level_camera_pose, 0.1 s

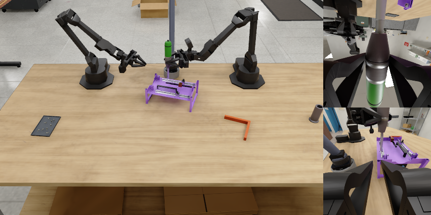R -111 812 1406, 91 29 -30, -30 -4 -95, 15. L 22 747 1338, -97 -2 -23, 23 0 -97, 36. Camera 956, -1 63 78, 100 1 0
R472703602591529470470496405015 L505687584403498477523500403036

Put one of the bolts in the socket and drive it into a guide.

L505687584403498477522501403026
